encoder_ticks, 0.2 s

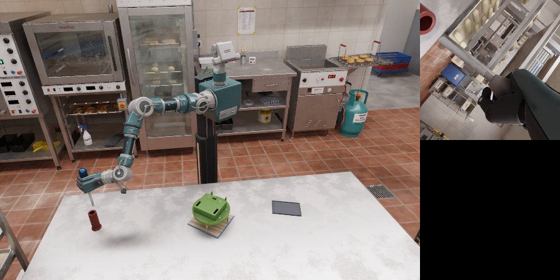R joints 0 105 -64 71 44 -69 44, 58 -852 259, -93 -35 -11, 36 -92 -15, 0, tips 35 63 103, 20 36 69, 6 35 69, -9 31 65, -22 30 63. Torso joints 731. Base. Camera 1267 -984 1069, -70 52 -50, 60 80 -2
2047,3240,1324,2854,2544,1259,2548,0,35,63,103,20,36,69,6,35,69,-9,31,65,-22,30,63,731,0,0,2048

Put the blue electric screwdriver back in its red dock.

2035,3235,1282,2850,2482,1344,2607,0,34,65,102,21,45,54,5,47,59,-10,44,54,-21,40,49,731,0,0,2048
